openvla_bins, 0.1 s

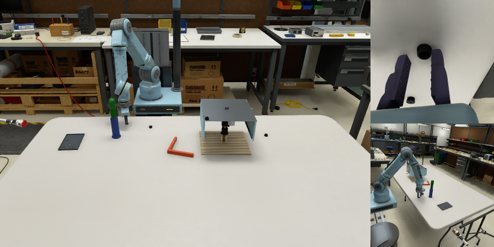R -343 -24 1643, -1 87 49, -21 -48 85, 28. Base. Camera 811, 1 -87 -49

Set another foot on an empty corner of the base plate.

128 130 129 128 128 128 100 128 128 128
